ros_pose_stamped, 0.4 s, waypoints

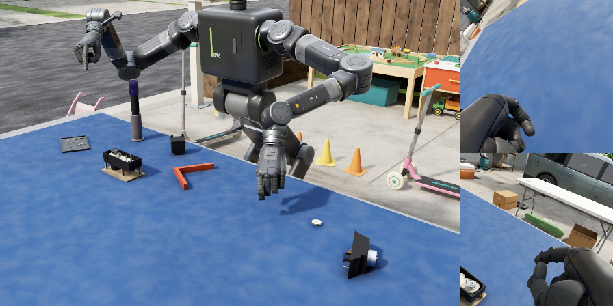R 477 -244 1053, 9 41 -91, 95 25 20, 0, tips 33 78 94, 29 110 122, 5 40 64, -10 38 59, -22 38 54. L 482 498 815, 0 -1 -100, -86 -51 1, 19, tips 17 -24 107, 17 -71 108, 7 -44 74, -10 -40 66, -22 -39 60. Base. Camera 1429 1215 1423, -69 -61 -38, -66 75 0
right_pose: {position: {x: 0.4770, y: -0.2437, z: 1.0530}, orientation: {x: -0.581, y: -0.786, z: -0.195, w: 0.088}}
right_gripper: {position: 0.0000}
right_thumb: {thumb_x: 0.0328, thumb_y: 0.0778, thumb_z: 0.0945}
right_index: {index_x: 0.0287, index_y: 0.1103, index_z: 0.1218}
right_middle: {middle_x: 0.0055, middle_y: 0.0401, middle_z: 0.0642}
right_ring: {ring_x: -0.0099, ring_y: 0.0378, ring_z: 0.0586}
right_little: {little_x: -0.0220, little_y: 0.0376, little_z: 0.0542}
left_pose: {position: {x: 0.4824, y: 0.4981, z: 0.8148}, orientation: {x: 0.868, y: -0.496, z: 0.002, w: 0.004}}
left_gripper: {position: 0.0185}
left_thumb: {thumb_x: 0.0173, thumb_y: -0.0236, thumb_z: 0.1067}
left_index: {index_x: 0.0170, index_y: -0.0706, index_z: 0.1077}
left_middle: {middle_x: 0.0065, middle_y: -0.0436, middle_z: 0.0741}
left_ring: {ring_x: -0.0099, ring_y: -0.0401, ring_z: 0.0662}
left_little: {little_x: -0.0216, little_y: -0.0387, little_z: 0.0596}
base: {forward: 0.0000, left: 0.0000, turn_left: 0.000}

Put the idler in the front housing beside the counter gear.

right_pose: {position: {x: 0.4771, y: -0.2437, z: 1.0529}, orientation: {x: -0.580, y: -0.786, z: -0.195, w: 0.088}}
right_thumb: {thumb_x: 0.0329, thumb_y: 0.0779, thumb_z: 0.0944}
right_index: {index_x: 0.0287, index_y: 0.1102, index_z: 0.1218}
right_middle: {middle_x: 0.0055, middle_y: 0.0400, middle_z: 0.0642}
right_ring: {ring_x: -0.0099, ring_y: 0.0379, ring_z: 0.0585}
right_little: {little_x: -0.0218, little_y: 0.0373, little_z: 0.0549}
left_pose: {position: {x: 0.4577, y: 0.5696, z: 0.8245}, orientation: {x: 0.958, y: -0.288, z: 0.003, w: 0.001}}
left_index: {index_x: 0.0170, index_y: -0.0704, index_z: 0.1078}
left_middle: {middle_x: 0.0065, middle_y: -0.0436, middle_z: 0.0742}
left_ring: {ring_x: -0.0100, ring_y: -0.0400, ring_z: 0.0664}
left_little: {little_x: -0.0206, little_y: -0.0387, little_z: 0.0592}
base: {forward: -0.0002, left: 0.0001, turn_left: 0.000}
